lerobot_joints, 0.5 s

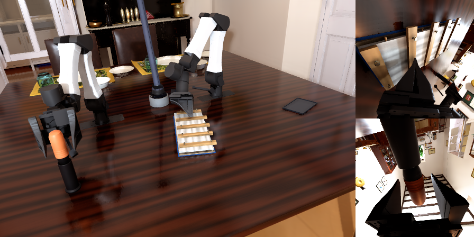R joints -29 5 144 -59 61 0, 488 -439 145, 100 0 0, 0 100 0, 75. L joints 68 -8 145 7 115 -60, 269 62 39, 58 -33 -74, 64 -37 67, 0. Camera 1188 -324 542, -84 29 -46, 36 93 -7
{"right_j1.pos": -28.6, "right_j2.pos": 4.8, "right_j3.pos": 144.4, "right_j4.pos": -59.4, "right_j5.pos": 61.2, "right_j6.pos": 0.3, "right_grip.pos": 100, "left_j1.pos": 68.2, "left_j2.pos": -7.8, "left_j3.pos": 145.4, "left_j4.pos": 7.2, "left_j5.pos": 114.5, "left_j6.pos": -59.7, "left_grip.pos": 0}

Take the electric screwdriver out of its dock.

{"right_j1.pos": -28.6, "right_j2.pos": 4.8, "right_j3.pos": 144.4, "right_j4.pos": -59.7, "right_j5.pos": 61.4, "right_j6.pos": 0.5, "right_grip.pos": 36, "left_j1.pos": 68.2, "left_j2.pos": -7.8, "left_j3.pos": 145.4, "left_j4.pos": 7.2, "left_j5.pos": 114.5, "left_j6.pos": -59.7, "left_grip.pos": 1}
